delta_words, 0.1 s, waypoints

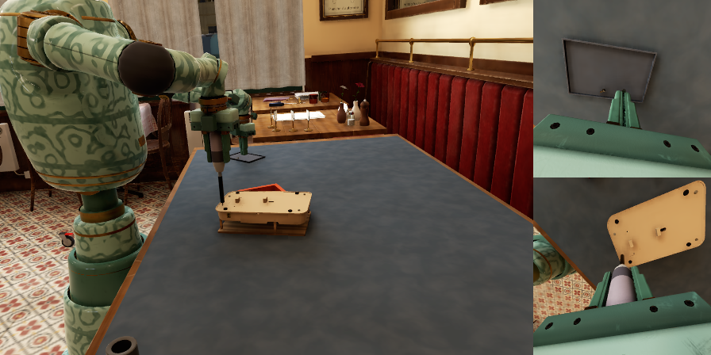R -139 273 1014, 0 100 2, 95 1 -31, 33. L -119 428 1648, 0 100 0, 67 0 -74, 2. Base. Camera 465, -2 31 95, 100 6 0

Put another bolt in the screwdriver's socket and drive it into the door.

R left 1 away 1 cw 1 close 11 L right 0 close 2 B500500500
